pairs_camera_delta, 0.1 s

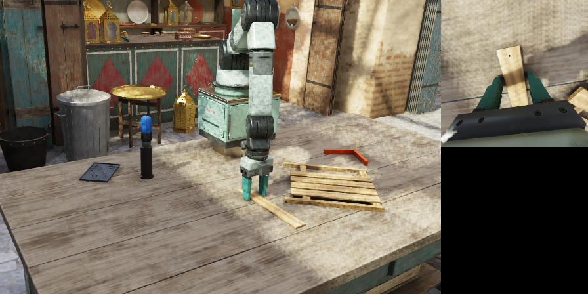R 107 145 1440, -4 94 35, 83 -16 53, 52. Camera 645, 4 -94 -35

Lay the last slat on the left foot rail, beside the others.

position x=+0 y=+4 z=+1
